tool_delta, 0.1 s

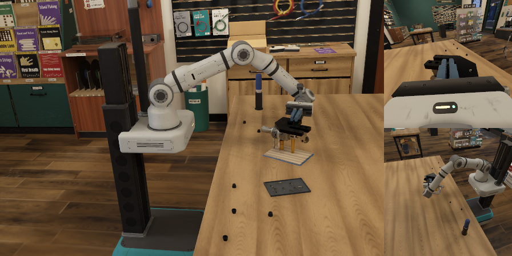R 388 593 1498, -44 8 -89, -90 0 44, 6. Base. Camera 758, -3 38 93, 100 7 0

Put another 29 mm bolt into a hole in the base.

R497500500500500500494
